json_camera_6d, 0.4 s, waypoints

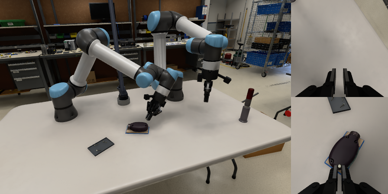R 21 112 925, -46 88 11, -48 -36 80, 6. L 315 -1 815, 4 91 42, -39 41 -83, 14. Camera 581, -4 -90 -43
{"right": {"position": [0.021, 0.112, 0.925], "rotation": [-0.741, -0.315, -0.593, -0.485, -0.360, 0.797], "gripper": 0.006}, "left": {"position": [0.315, -0.001, 0.815], "rotation": [0.922, 0.129, -0.365, -0.385, 0.405, -0.829], "gripper": 0.014}}

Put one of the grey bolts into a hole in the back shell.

{"right": {"position": [0.022, 0.115, 0.926], "rotation": [-0.742, -0.312, -0.594, -0.485, -0.362, 0.796], "gripper": 0.000}, "left": {"position": [0.314, -0.001, 0.815], "rotation": [0.922, 0.134, -0.364, -0.386, 0.407, -0.828], "gripper": 0.014}}
